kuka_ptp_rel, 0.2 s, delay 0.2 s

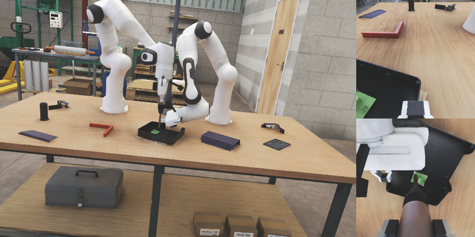R joints 138 -23 -95 136 -32 47 -24, 424 -23 206, 0 1 -100, 100 -1 0, 37. L joints 86 36 -42 148 136 84 20, 344 -22 58, 0 -94 -34, -100 0 0, 0. Camera 1781 46 527, -95 2 -30, -1 99 10

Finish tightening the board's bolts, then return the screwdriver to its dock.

R: PTP_REL {A1 1.23, A2 -0.09, A3 -1.36, A4 0.22, A5 -0.45, A6 -0.66, A7 0.37}
R: GRIP(27.1)
